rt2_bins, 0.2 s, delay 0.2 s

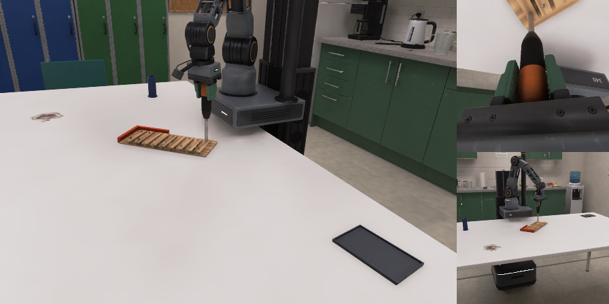R 291 208 182, -14 -7 -99, 46 -89 0, 33. Base. Camera 726 1208 469, -42 -81 -41, -89 45 3

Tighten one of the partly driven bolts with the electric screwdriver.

0 128 128 128 128 128 128 255 128 128 128
